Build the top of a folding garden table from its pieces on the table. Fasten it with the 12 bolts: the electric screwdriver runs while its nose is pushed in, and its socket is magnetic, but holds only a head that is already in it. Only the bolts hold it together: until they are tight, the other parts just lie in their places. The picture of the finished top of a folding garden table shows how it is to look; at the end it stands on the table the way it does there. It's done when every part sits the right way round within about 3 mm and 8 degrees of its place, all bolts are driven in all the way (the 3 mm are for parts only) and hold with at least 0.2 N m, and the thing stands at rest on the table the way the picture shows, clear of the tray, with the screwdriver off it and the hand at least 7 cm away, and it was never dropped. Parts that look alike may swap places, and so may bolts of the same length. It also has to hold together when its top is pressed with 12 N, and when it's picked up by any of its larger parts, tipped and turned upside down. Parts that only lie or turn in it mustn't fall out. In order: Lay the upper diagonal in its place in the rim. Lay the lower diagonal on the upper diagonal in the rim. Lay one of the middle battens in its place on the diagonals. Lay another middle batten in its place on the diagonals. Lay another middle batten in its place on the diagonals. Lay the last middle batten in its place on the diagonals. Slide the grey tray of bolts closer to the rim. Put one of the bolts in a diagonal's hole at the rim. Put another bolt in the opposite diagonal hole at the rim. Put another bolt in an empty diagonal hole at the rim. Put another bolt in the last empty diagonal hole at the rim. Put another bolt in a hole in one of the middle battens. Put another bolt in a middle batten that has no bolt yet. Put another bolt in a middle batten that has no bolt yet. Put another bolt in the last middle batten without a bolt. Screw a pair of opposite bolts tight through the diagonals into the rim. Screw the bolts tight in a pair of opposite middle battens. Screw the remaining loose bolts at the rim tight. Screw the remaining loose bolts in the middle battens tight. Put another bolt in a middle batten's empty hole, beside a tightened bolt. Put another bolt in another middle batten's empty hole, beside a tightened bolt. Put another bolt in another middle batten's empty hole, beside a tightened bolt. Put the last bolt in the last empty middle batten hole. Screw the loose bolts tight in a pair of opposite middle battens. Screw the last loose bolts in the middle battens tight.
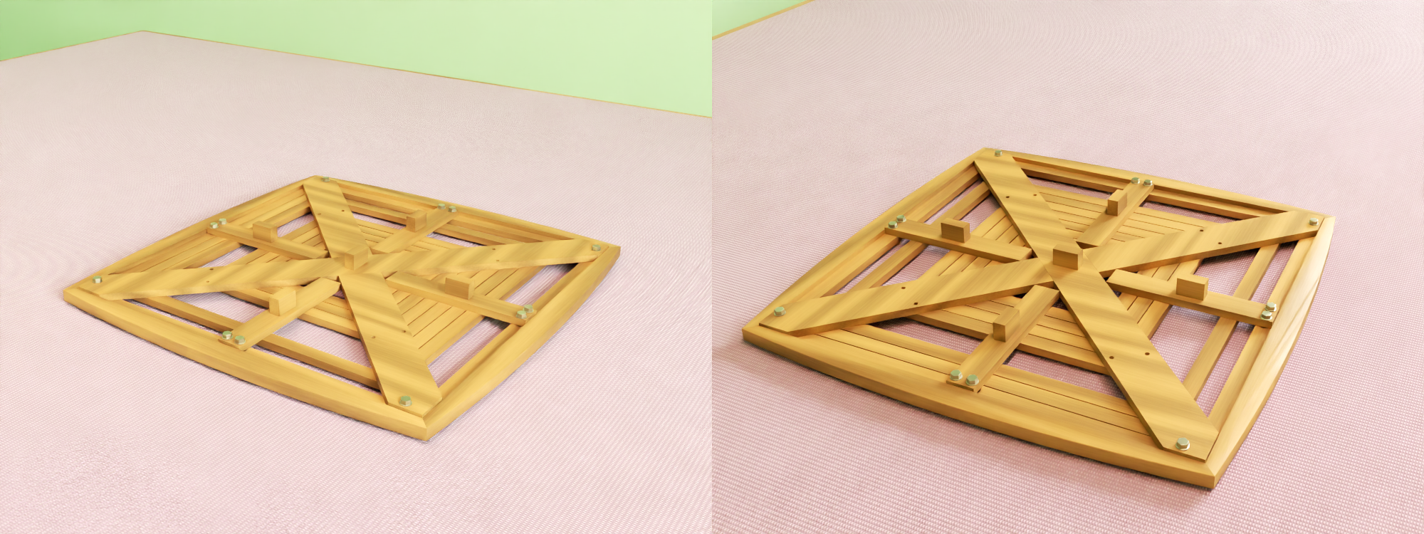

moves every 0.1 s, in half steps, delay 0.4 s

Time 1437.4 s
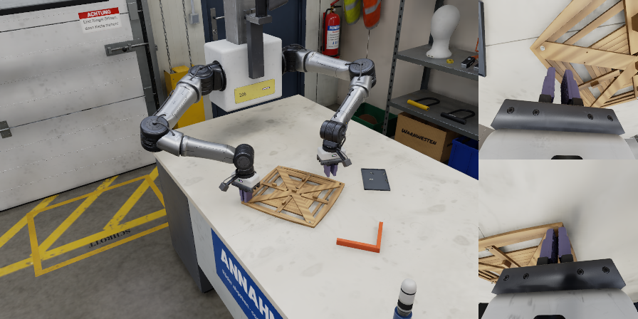C530 R495718551500600501430499571006e417652563 L579710571499600499403499475014e618634637

R504502500500612498500 L512524492500482498500
R504500500500612500500e500508500 L504530496498494500500
R502500498500612500500 L502524500e496508496
R502500498498612500500 L502516502
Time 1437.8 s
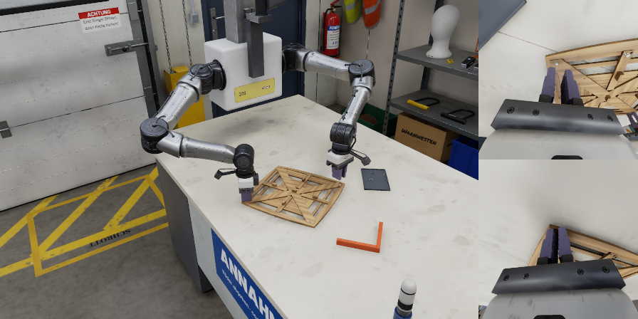C530 R496718550501600501508499600006e417654564 L586711567499600499424499435014e617635636

R502502498498612500500
R502500500500612500500 L500506500
R500500500500614500500
R500500500500614500500
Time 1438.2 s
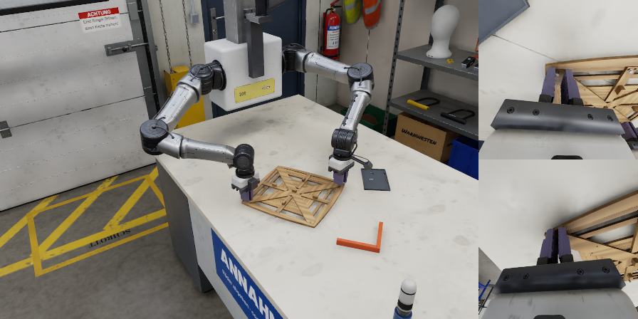C530 R496718550501600500580499559006e417656564 L587716566500600498428499431014e616638635

R500500500500612500500
R498500500500612500500e498508500
R498500500500614500500
R498500500500606500500
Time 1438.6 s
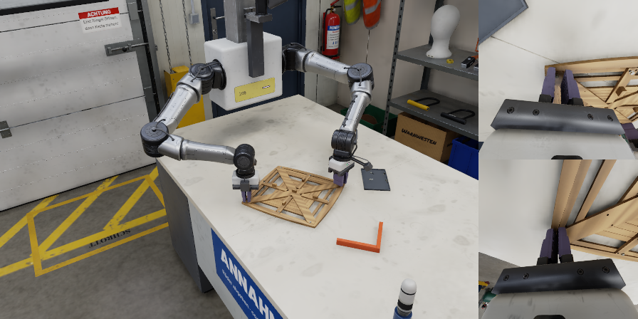C530 R496719549500600499597500478006e416659565 L587717566500600498428499431014e616639635

R498500500500568500500
R500500500500526500514
R500500500500506502511
R500498500
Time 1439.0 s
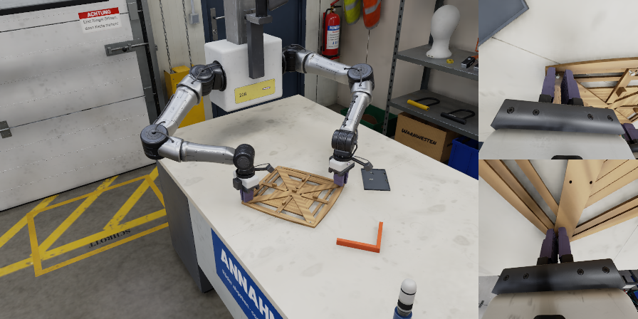C530 R495719549500600500547500412006e416661566 L587717566500600498428499431014e616639635

hold
R500500500500494500500
R498500500500456500500
R500500500502412500500
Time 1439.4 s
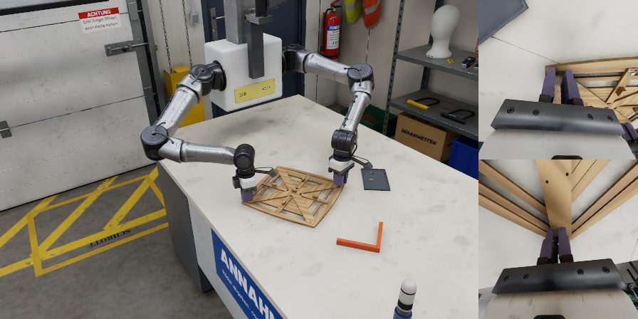C530 R495718549499600500528500404013e416663566 L587717566500600498428499431014e616639635

R500498500502392500500
R500500500500388500500e500482494
R500500500500388498500
R500500500500388498500
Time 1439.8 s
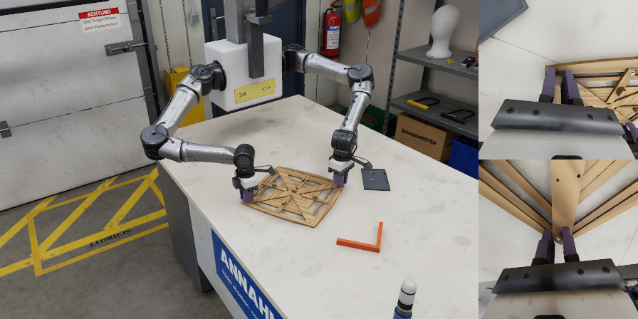C530 R495718549499600499549500413017e416662566 L587717566500600498428499431014e616639635

R500500502500386500500
R500500502500386500500
R500500500500388500500e502484496
R500500500500388500500
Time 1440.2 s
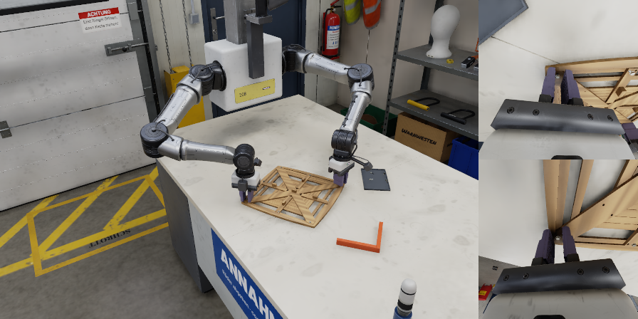C530 R496718549500600500598500480017e416659565 L587717566500600498428499431014e616639635

R500500498500388500500
R502500500500386500500
R502500500500388500500
R500500500500388500500e502486496
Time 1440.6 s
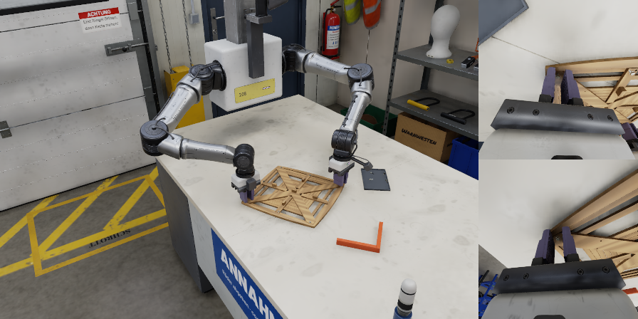C530 R496718550501600500579500561017e416657564 L587717566500600498428499431014e616639635

R498500500500388500500
R500498500500388500500
R500500500500388500500
R500500500500386500500
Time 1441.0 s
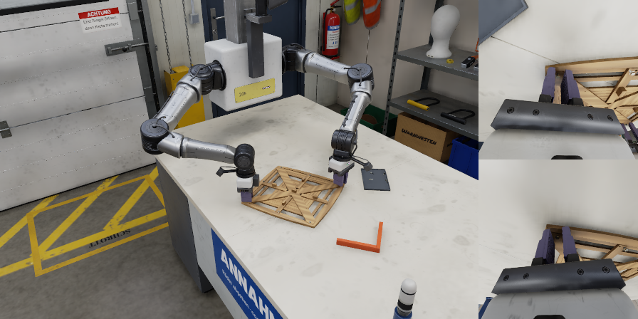C530 R497718550501600500505500600017e417655564 L587717566500600498428499431014e616639635

R500500500500388500500e502486496
R500500500502388500500
R500500500500388500500
R500500500500388500500
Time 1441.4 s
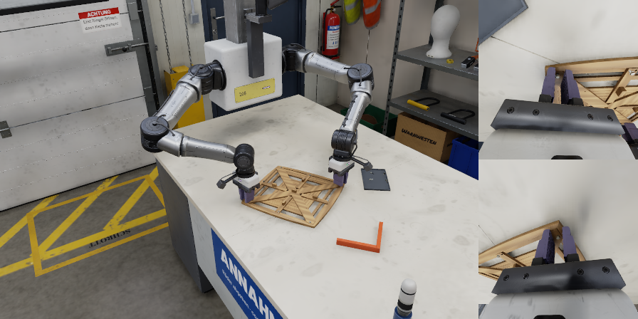C530 R496718551501600501428500569017e417652563 L587717566500600498428499431014e616639635

R500500500500388500500
R500500500500388500500e504486496
R500500500500388500500
R500500500500394500500
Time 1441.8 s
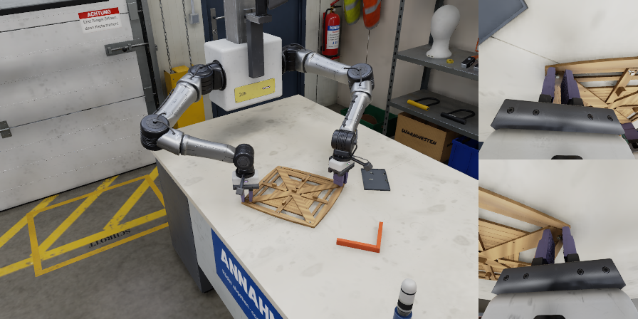C530 R495718551500600501400500491017e418650562 L587717566500600498428499431014e616639635

R500500500500430500500
R500500500500474500500
hold
hold
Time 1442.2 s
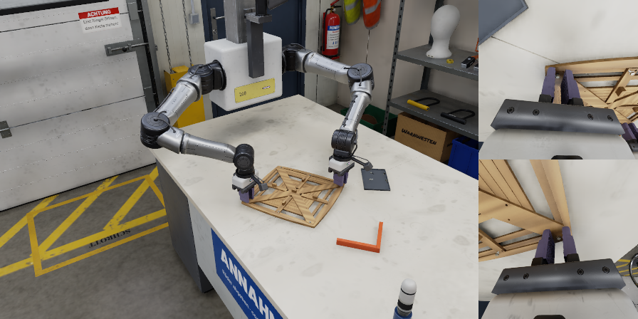C530 R495718550499600501441500419017e418648562 L587717566500600498428499431014e616639635

hold
hold
hold
hold
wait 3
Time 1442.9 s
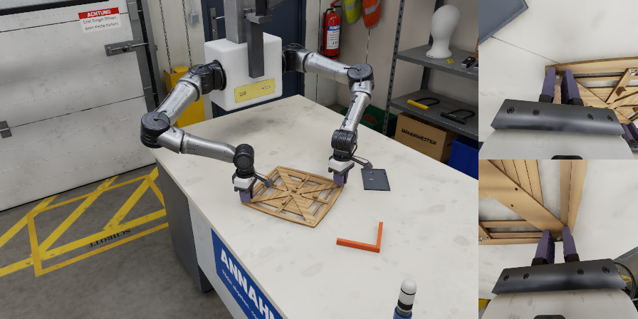C530 R495718550499600501459500409017e418647562 L587717566500600498428499431014e616639635

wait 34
L500500500500480500500
R500500498500498500489 L500500500500452500500
L500500502502430500500e498494498
L500502502502418500500
L500502500500414500500
R498498500500502500500 L500500500500414500500e498494498
R498500500500534502500 L500500500500414500500
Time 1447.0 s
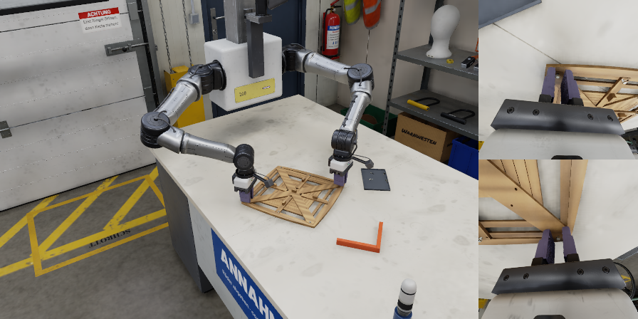C530 R495718550499600501460500408015e418647562 L587717567500600499453499412014e616638635

R500502498500580502500 L500502498500412500503
R500502500500606500500 L500504500500418500500e498496498
R500500500500612500500 L500500500500428500492
R500500500500612500500 L500500500500452500500
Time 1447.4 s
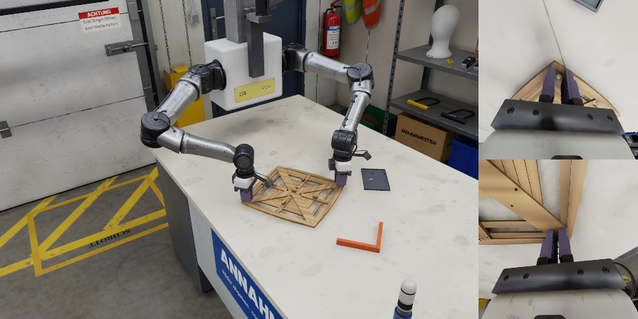C530 R494718550499600501457500410006e418647562 L587717567501600500509499400014e616638635

R500500500500612500500
R500500500500612500500e498506500 L500500500
R502500500500614500500 L502500500500500500500
R502500500500614500500 L500500500
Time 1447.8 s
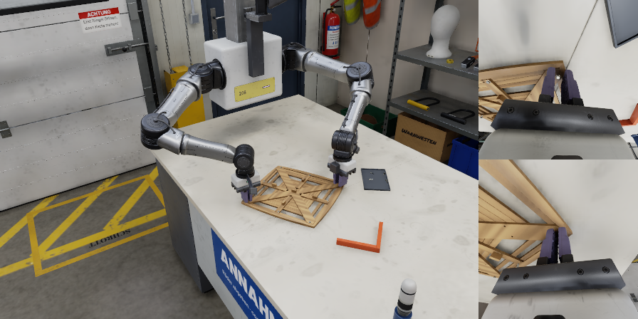C530 R495719550499600502405500467006e418649562 L586718567501600500562500422017e615637634

R502500500500612500500 L500504500500502500500
R502500500500612500500 L500504500500534500500e498498498
R502500500498612500500e498506502 L500504500500580500500
R502500500498612498500 L500504500500606500500
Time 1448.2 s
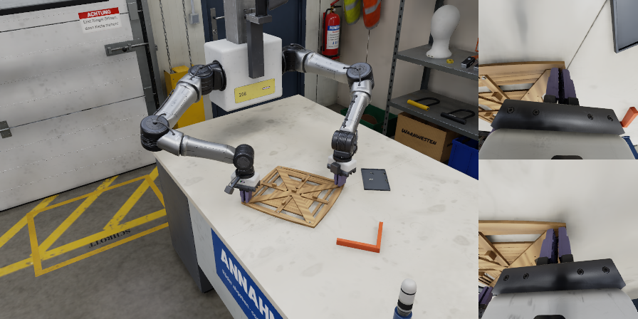C530 R495719551500600502414499550006e417651563 L586718568501600500565500424005e616638635

R502500500500612498500 L500504500500612500500
R502500502500612498500 L500504500500614500500e502508502
R502500500500612500500e500508502 L500504502500614500500
R502500500500614500500 L500504502500614500500
